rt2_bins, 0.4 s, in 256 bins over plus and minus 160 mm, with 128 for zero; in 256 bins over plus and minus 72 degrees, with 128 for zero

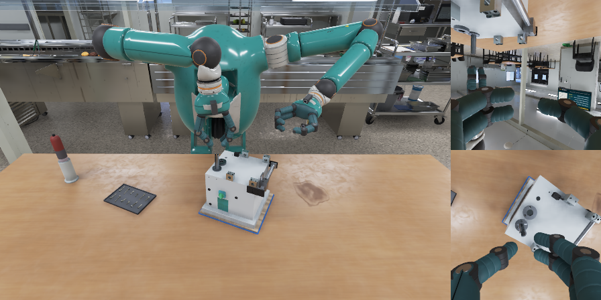R 491 14 254, -3 9 -100, -20 98 9, 20, tips 0 -19 145, 12 18 147, -12 18 146. L 471 212 279, 74 -63 -24, 65 76 0, 26, tips 0 22 129, 12 -21 131, -12 -21 131. Base. Camera 1094 40 607, -84 0 -54, 0 100 0

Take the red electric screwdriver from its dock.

0 128 127 135 128 128 128 214 128 128 128 128 128 128 128 128 128 128 128 128 128 128 128 203 128 128 128 128 128 128 128 128 128 128 128 128
